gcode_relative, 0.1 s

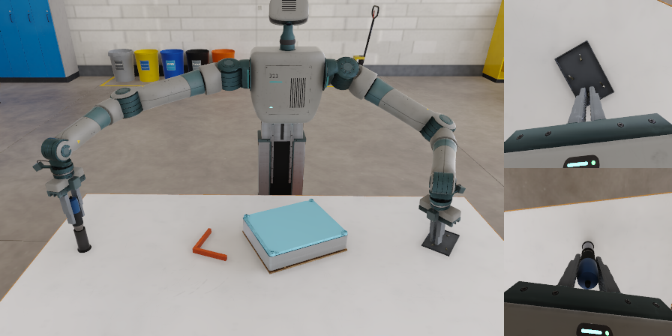R 551 -765 142, 0 2 -100, -96 27 0, 37. L 541 524 28, -11 18 -98, 86 52 0, 9. Base. Camera 1648 -142 896, -89 0 -46, 0 100 -1

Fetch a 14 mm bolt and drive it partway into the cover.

T1 G91 G1 X0.0 Y0.0 Z0.0 A0.0 B0.0 C0.0 S0.6
T2 G91 G1 X-0.4 Y0.0 Z-1.4 A0.0 B0.0 C0.0 S9.5
